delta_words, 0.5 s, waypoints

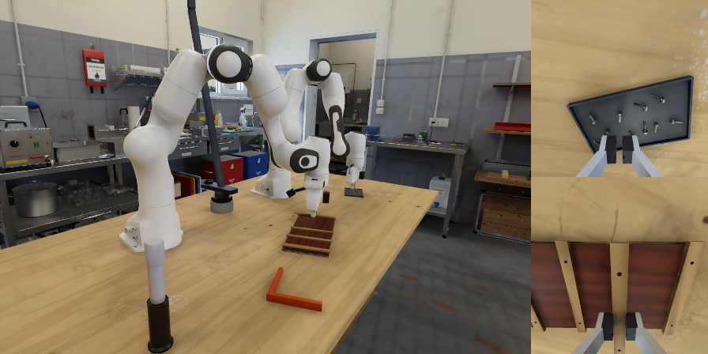R 193 399 1106, 0 100 -1, 27 1 96, 12. L 475 421 1588, 0 100 0, 48 0 88, 6. Camera 464, 1 23 97, 100 -2 0

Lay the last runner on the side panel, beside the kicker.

R right 3 down 25 away 7 tipaway 1 ccw 1 tipright 1 close 10 L right 0 tipaway 0 open 2
